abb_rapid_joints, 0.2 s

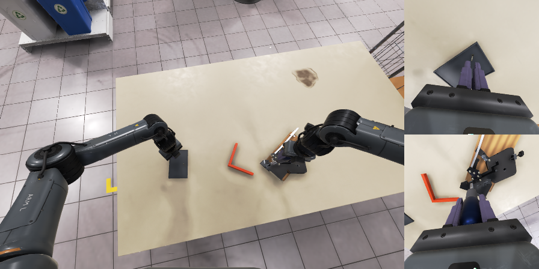R joints 95 64 -123 116 -64 -10 -26, 379 -347 189, 1 -1 -100, -25 -97 0, 35. L joints 56 29 -90 83 -68 -24 5, 424 139 44, -3 -4 -100, 72 -70 0, 9. Torso joints 521. Base. Head 0 69. Camera 216 0 869, 36 0 -93, 0 -100 0
T_ROB_R: MoveAbsJ [95.4,64.1,-122.7,116.0,-63.7,-10.2,-26.4], vmax, fine, tool0;
T_ROB_R: g_MoveTo 35.2;
T_ROB_L: MoveAbsJ [55.9,28.5,-89.8,82.6,-68.0,-24.2,4.6], vmax, fine, tool0;
T_ROB_L: g_MoveTo 9.0;
Set_torso [521.5];
Set_base [0.0,0.0,0.0];
Set_head [0.0,68.8];

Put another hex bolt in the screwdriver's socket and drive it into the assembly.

T_ROB_R: MoveAbsJ [95.2,64.0,-122.7,115.7,-63.5,-10.2,-26.6], vmax, fine, tool0;
T_ROB_R: g_MoveTo 0.0;
T_ROB_L: g_MoveTo 10.0;
Set_head [0.1,68.8];
